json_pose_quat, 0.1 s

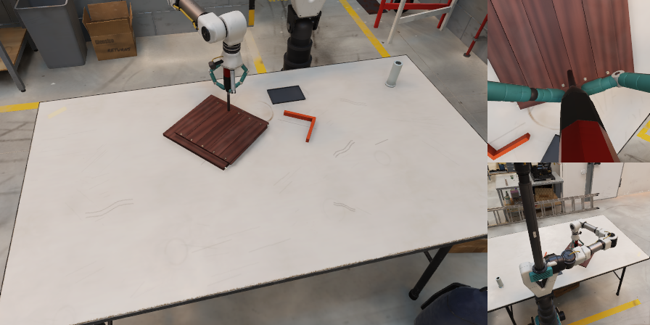R 411 -445 887, -4 -4 -100, -99 10 4, 18, tips 0 -10 165, 21 12 167, -10 7 165. Base. Camera 1505 -677 1783, -63 17 -76, 24 97 1
{"arm": {"position": [0.411, -0.445, 0.887], "rotation": [0.027, 0.670, -0.742, -0.001], "gripper": 0.018, "thumb": [0.000, -0.010, 0.165], "index": [0.021, 0.012, 0.167], "middle": [-0.010, 0.007, 0.165]}, "base": [0.000, 0.000, 0.000]}

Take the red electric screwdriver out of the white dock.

{"arm": {"position": [0.433, -0.509, 0.887], "rotation": [0.032, 0.682, -0.730, 0.007], "gripper": 0.003, "thumb": [0.000, 0.000, 0.158], "index": [0.007, 0.006, 0.161], "middle": [0.006, 0.001, 0.154]}}
